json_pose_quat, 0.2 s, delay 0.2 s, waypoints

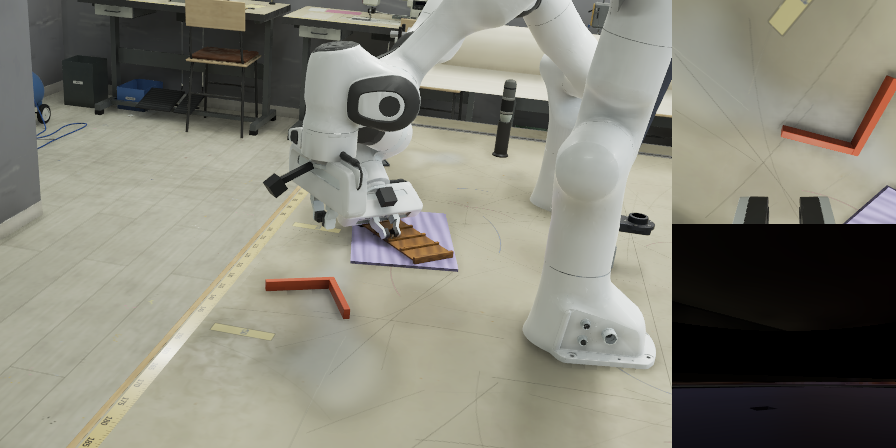R 425 76 32, -53 58 -62, -74 -68 0, 13. L 481 470 200, 0 0 -100, 68 -74 0, 17. Camera 202 1715 701, 19 -91 -37, -97 -23 7
{"right": {"position": [0.425, 0.076, 0.032], "rotation": [0.176, -0.825, 0.362, 0.397], "gripper": 0.013}, "left": {"position": [0.481, 0.470, 0.200], "rotation": [0.000, -0.932, -0.364, -0.001], "gripper": 0.017}}

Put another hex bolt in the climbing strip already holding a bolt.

{"right": {"position": [0.425, 0.076, 0.043]}, "left": {"rotation": [0.003, -0.932, -0.362, 0.006]}}
